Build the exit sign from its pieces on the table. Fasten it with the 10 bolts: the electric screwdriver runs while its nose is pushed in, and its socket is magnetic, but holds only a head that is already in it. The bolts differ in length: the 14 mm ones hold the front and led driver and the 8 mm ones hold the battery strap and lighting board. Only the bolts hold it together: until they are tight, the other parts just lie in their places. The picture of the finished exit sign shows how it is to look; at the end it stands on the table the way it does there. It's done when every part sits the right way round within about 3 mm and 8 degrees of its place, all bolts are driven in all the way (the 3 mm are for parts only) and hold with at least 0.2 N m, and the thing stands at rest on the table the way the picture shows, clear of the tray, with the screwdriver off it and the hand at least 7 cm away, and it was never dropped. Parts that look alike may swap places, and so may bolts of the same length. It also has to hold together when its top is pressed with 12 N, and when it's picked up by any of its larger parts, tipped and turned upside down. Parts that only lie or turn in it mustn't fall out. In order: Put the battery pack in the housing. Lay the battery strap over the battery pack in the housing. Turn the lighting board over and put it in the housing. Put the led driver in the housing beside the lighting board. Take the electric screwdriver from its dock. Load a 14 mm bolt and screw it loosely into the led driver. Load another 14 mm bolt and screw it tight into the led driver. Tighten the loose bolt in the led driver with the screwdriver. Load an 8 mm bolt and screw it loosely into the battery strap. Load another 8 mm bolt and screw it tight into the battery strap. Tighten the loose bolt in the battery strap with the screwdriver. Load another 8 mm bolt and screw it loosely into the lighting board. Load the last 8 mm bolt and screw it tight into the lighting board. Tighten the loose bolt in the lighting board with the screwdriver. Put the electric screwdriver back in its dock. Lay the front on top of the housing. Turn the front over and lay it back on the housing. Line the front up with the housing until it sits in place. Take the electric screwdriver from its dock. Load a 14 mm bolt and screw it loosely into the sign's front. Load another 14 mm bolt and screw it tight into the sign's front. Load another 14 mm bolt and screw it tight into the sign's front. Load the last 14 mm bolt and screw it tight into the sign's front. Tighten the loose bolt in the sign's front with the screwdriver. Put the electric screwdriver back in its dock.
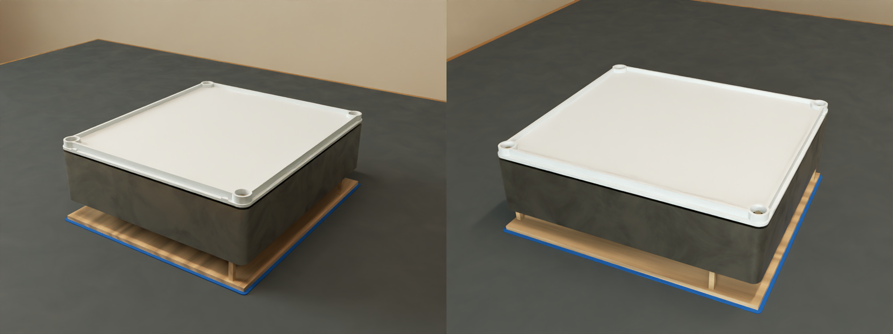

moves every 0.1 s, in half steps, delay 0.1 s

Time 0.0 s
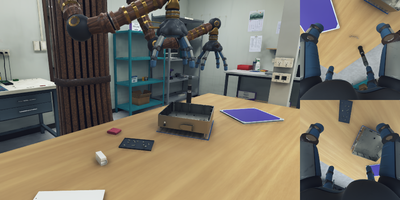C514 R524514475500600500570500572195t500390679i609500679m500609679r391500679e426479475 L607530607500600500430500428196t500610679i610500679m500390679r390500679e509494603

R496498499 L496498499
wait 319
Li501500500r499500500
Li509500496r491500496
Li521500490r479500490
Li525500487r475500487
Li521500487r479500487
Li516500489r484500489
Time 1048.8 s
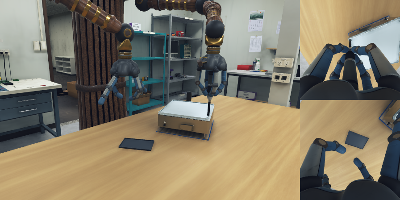C514 R475555470500600500582500443040t500470663i646500658m500530663r354500658e389431443 L573549483501600500400501498023t500520677i520500677m501478678r477501678e580435579

L498504502
L498504502
L500502502
L500502502i470498479
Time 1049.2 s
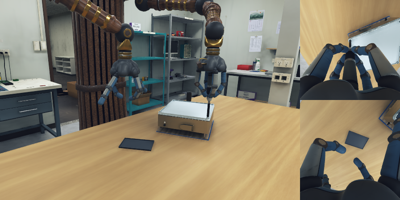C514 R475555470500600500582500443040t500470663i646500658m500530663r354500658e389431443 L572550482501600500400501498023t500520677i519500677m501478678r477500678e580436578

L499502504
L499502504
L499502504
L500500502
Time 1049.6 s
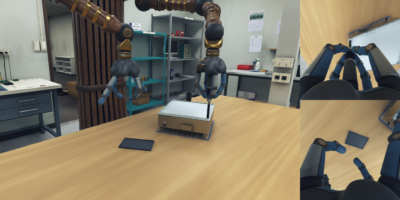C514 R475555470500600500582500443040t500470663i646500658m500530663r354500658e389431443 L572552482501600500400501498023t500520677i519500677m501478678r477500678e579437578

L498498502
L498498502t500479487
hold
hold
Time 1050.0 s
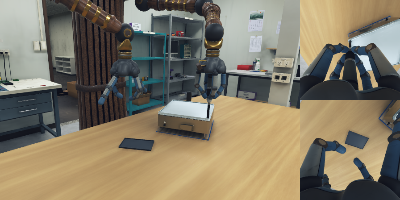C514 R475555470500600500582500443040t500470663i646500658m500530663r354500658e389431443 L572552482502600500400502498023t500520677i519500677m501478678r477500678e579437577

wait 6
Li471498480
hold
Lm496535475
hold
hold
hold
L499500504
L499504504
L499508504
L499512504
L499514504
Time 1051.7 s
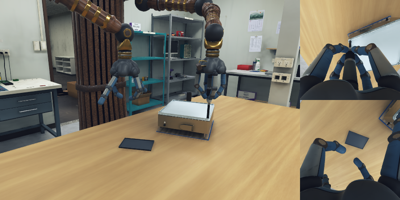C514 R475555470500600500582500443040t500470663i646500658m500530663r354500658e389431443 L572553482502600500400502498023t500520677i519500677m501478678r477500678e579437577

L499514504
L499514504i471497480
Lr538497472
L499516504
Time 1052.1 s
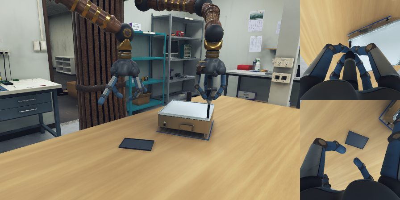C514 R475555471500600500582500443040t500470663i646500658m500530663r354500658e390431443 L572553482502600500400502499022t500520677i519500677m501478678r477500678e578438577

Lr537497473
Lt500478485i470500478m499534476r535500475
L499516504
L499518504
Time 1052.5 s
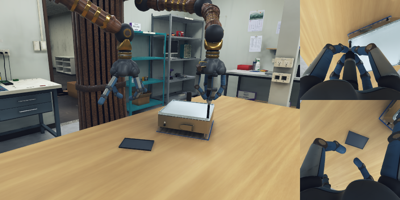C514 R475555471500600500582500443040t500470663i646500658m500530663r354500658e390431443 L572553482502600500400502498022t500520677i519500677m501478678r477501678e578438577

hold
Lt500478486
L499520504
hold
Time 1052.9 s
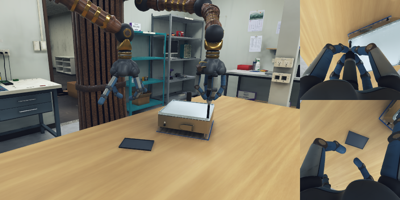C514 R475555471500600500582500443040t500470663i646500658m500530663r354500658e390431443 L572554482502600500400502498022t500520677i519501676m501478678r477501678e578438576

hold
hold
L499520506
hold
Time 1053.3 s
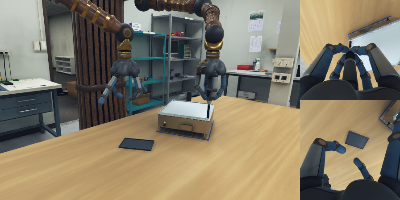C514 R475555471500600500582500443040t500470663i646500658m500530663r354500658e390431443 L572554482502600501400502498022t500520677i519501676m501478678r477501678e578439576

L499522506
hold
hold
hold
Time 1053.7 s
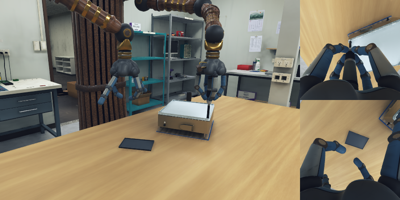C514 R475555471500600500582500443040t500470663i646500658m500530663r354500658e390431443 L572554482502600500400502498022t500520677i519501676m501478678r477501678e578439576

L499522506
hold
hold
L499522506
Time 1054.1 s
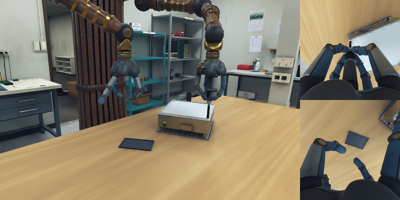C514 R475555471500600500582500443040t500470663i646500658m500530663r354500658e390431443 L572554482502600500400502498022t500520677i519501676m501478678r477501678e578439576

hold
L499522506
hold
L497522506
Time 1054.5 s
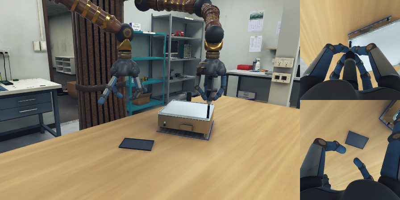C514 R475555471500600500582500443040t500470663i646500658m500530663r354500658e390431442 L572554482502600500400502498022t500520677i519501676m501478678r477501678e578439576

hold
hold
hold
hold
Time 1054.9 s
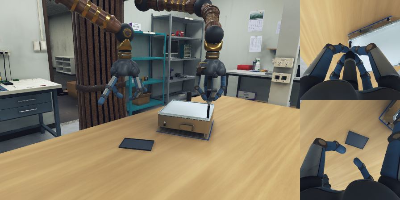C514 R475555471500600500582500443040t500470663i646500658m500530663r354500658e390431443 L572554482502600500400502498022t500520677i519501676m501478678r477501678e578439576

hold
hold
hold
hold
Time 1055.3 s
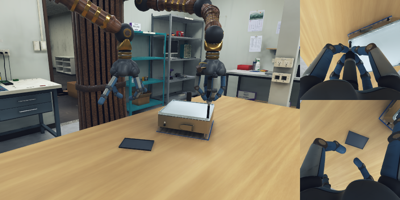C514 R475555471500600500582500443040t500470663i646500658m500530663r354500658e390431443 L572555482502600500400502498022t500520677i519500676m500478678r477501678e578439576

hold
hold
hold
hold
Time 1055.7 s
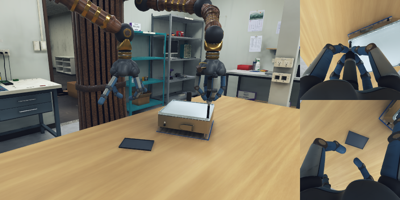C514 R475555471500600500582500443040t500470663i646500658m500530663r354500658e390431442 L572555482502600500400502498022t500520677i519500676m500478678r477502678e578439577

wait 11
L499518506
L499514506
L499510506
L499502506
L499496504
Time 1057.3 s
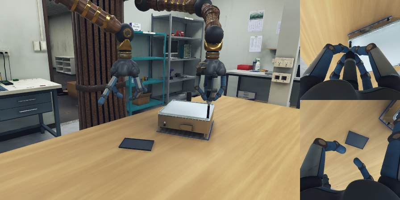C514 R475555470500600500582500443040t500470663i646500658m500530663r354500658e390431443 L572554482502600500400502498022t500520677i519500676m500478678r477502678e578439577

L499490504
L499486506
L499480504
L499472504
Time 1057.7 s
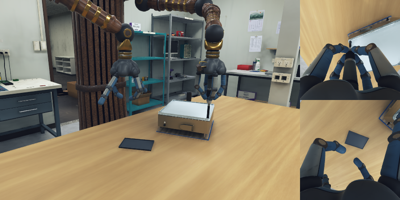C514 R475555470500600500582500443040t500470663i646500658m500530663r354500658e389431443 L572553482502600500400502498023t500520677i519500676m500478678r477501678e579438578

L497472506
L497480504
L500490502
L500496502
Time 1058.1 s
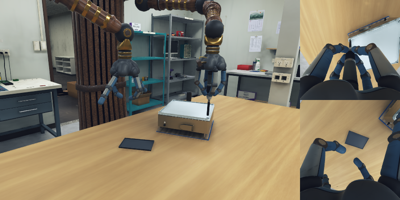C514 R475555471500600500582500443040t500470663i646500658m500530663r354500658e389431443 L572548482502600499400502498022t500520677i519501676m500478678r477501678e580435578

hold
hold
hold
hold
hold
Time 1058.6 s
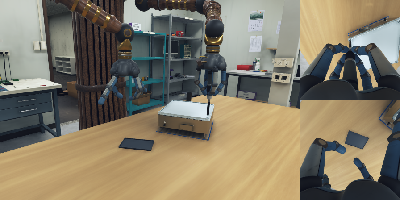C514 R475555470500600500582500443040t500470663i646500658m500530663r354500658e389431443 L572548482501600500400501498022t500520677i519501676m500478678r477501678e580434578

hold
hold
hold
hold
Li470499479
hold
Li470499478
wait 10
Lm498533476
hold
hold
hold
hold
hold
hold
Li470498478
hold
hold
hold
hold
hold
Lr535500476
hold
hold
L497494504i470499478
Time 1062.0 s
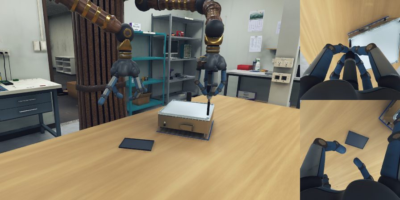C514 R475555470500600500582500443040t500470663i646500658m500530663r354500658e389431443 L572548482501600500400501498023t500520677i519500676m500478678r477502678e580435578

L491488507
L480482512
L459480521
L438482528
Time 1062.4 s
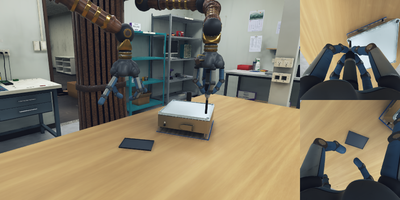C514 R475555470500600500582500443040t500470663i646500658m500530663r354500658e389431443 L569546484502600500400502498023t500520677i519500676m500478678r477502678e581433579

L421486532
L409492534502500502500
L406496538
L408496540
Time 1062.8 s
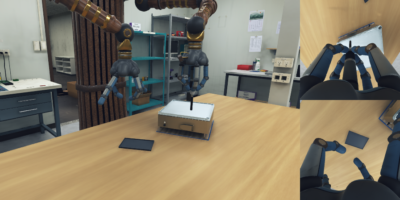C514 R475555470500600500582500443040t500470663i646500658m500530663r354500658e389431443 L550544490501600500400501498023t500520677i519500676m500478678r477502678e582429580

L406496542
L404496542
L404496538502500502500
L411502533
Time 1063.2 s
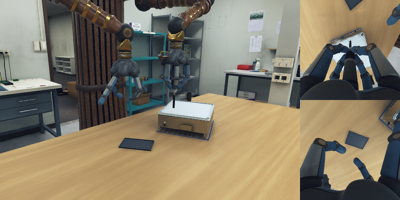C514 R475555470500600500582500443040t500470663i646500658m500530663r354500658e390431443 L530544498501600500400501498023t500520677i519500676m500478678r477502678e581427578

L430514527
L451524522e488530486
L476524515m499533477r535499476
L493518509
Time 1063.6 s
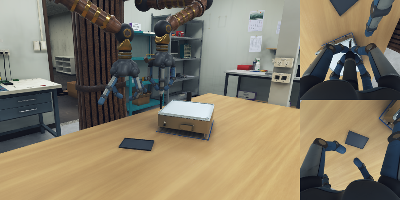C514 R475555470500600500582500443040t500470663i646500658m500530663r354500658e390431442 L515548503501600500400501498023t500520677i519500676m500478678r477502678e577430574

L499506506
hold
hold
hold
hold
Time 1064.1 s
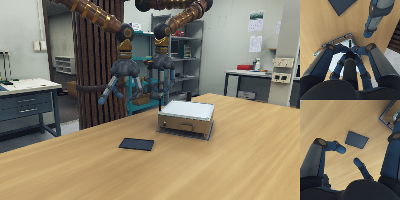C514 R475555470500600500582500443040t500470663i646500658m500530663r354500658e390431442 L515550504500600501400500498023t500520677i519500676m500478678r477502678e577432573

Lm498533477
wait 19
L499500504
L501504504
L501506504498500498500
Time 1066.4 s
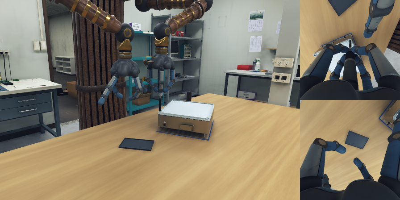C514 R475555470500600500582500443040t500470663i646500658m500530663r354500658e389431442 L515550504500600501400500498023t500520677i519500676m500478678r477502678e577433573

L499506504
L497504504
L499502504
hold
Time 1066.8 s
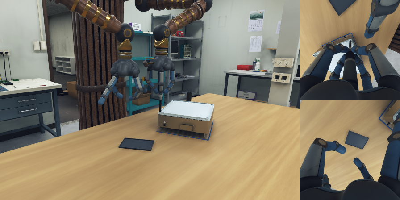C514 R475555470500600500582500443040t500470663i646500658m500530663r354500658e390431442 L515552504501600500400501498023t500520677i519500676m500478678r477502678e577433573

hold
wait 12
L499504504
L499506504
L499512504
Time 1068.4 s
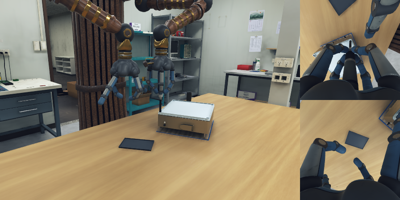C514 R475555470500600500582500443040t500470663i646500658m500530663r354500658e390431442 L516552504501600500400501498023t500520677i519500676m500478678r477502678e577434573

L499518504
L499520504
L499520504i470500479m500534477r536498476
L501522504
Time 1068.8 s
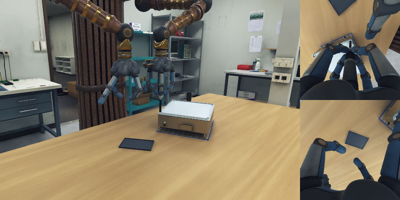C514 R475555471500600500582500443040t500470663i646500658m500530663r354500658e390431442 L515554504502600500400502498022t500520677i519500676m500478678r477502678e576434573

hold
L501522504
hold
L501522506
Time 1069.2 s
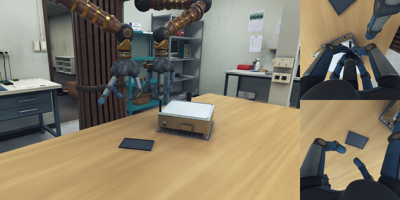C514 R475555471500600500582500443040t500470663i646500658m500530663r354500658e390431442 L515554504502600500400502498022t500520677i519500676m500478678r477501678e576435573

hold
L501524506
hold
hold
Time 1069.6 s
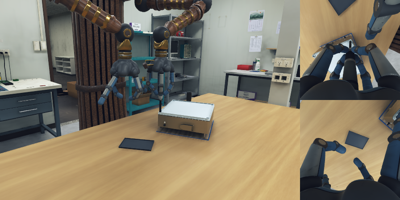C514 R475555471500600500582500443040t500470663i646500658m500530663r354500658e390431442 L515554504502600500400502498022t500520677i519500676m500478678r477501678e576435573

hold
L503524506
hold
L501524506
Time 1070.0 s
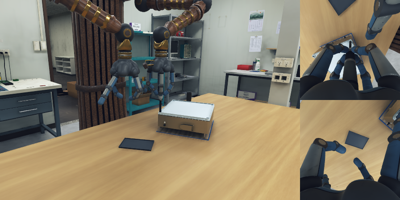C514 R475555471500600500582500443040t500470663i646500658m500530663r354500658e390431442 L516554504502600500400502499022t500520677i519500676m500478678r477502678e576435573

L501524506
hold
hold
hold
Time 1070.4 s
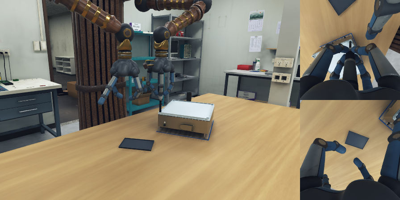C514 R475555471500600500582500443040t500470663i646500658m500530663r354500658e390431442 L516554504501600500400501498022t500520677i519500676m500478678r477501678e576435573

hold
hold
hold
hold
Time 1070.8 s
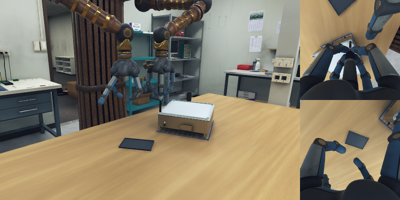C514 R475555471500600500582500443040t500470663i646500658m500530663r354500658e390431442 L516554504501600500400501498022t500520677i519500676m500478678r477501678e576435573

hold
hold
hold
hold
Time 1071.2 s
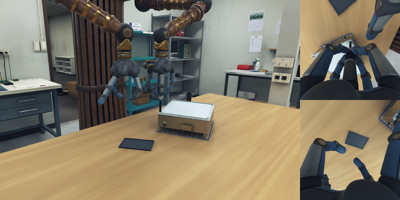C514 R475555471500600500582500443040t500470663i646500658m500530663r354500658e390431442 L516555504501600500400501498023t500520677i518499676m498478678r477503678e576435573

hold
hold
L501522506
hold
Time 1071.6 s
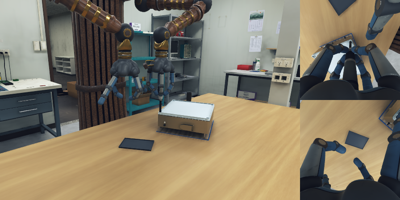C514 R475555471500600500582500443040t500470663i646500658m500530663r354500658e390431442 L516555504501600500400501498023t500520677i519500676m499478678r477502678e576435573

hold
hold
hold
hold
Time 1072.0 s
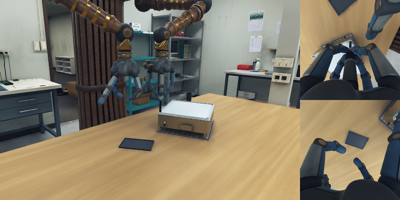C514 R475555471500600500582500443040t500470663i646500658m500530663r354500658e390431442 L516555504501600500400501498023t500520677i519500676m499478678r477502678e576435573

hold
hold
hold
hold
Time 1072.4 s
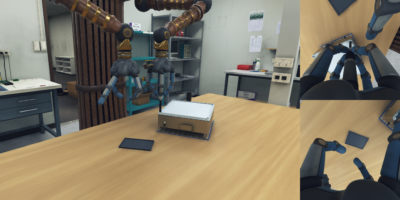C514 R475555471500600500582500443040t500470663i646500658m500530663r354500658e390431442 L516555504501600500400501498023t500520677i519500676m499478678r477502678e576435573

hold
hold
hold
hold
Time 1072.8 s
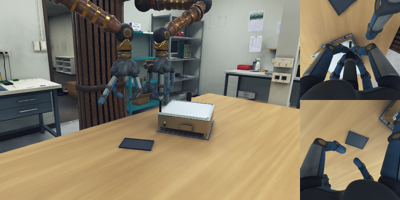C514 R475555471500600500582500443040t500470663i646500658m500530663r354500658e390431442 L516555504501600500400501498023t500520677i519500676m499478678r477502678e576435573

hold
hold
hold
L501520506
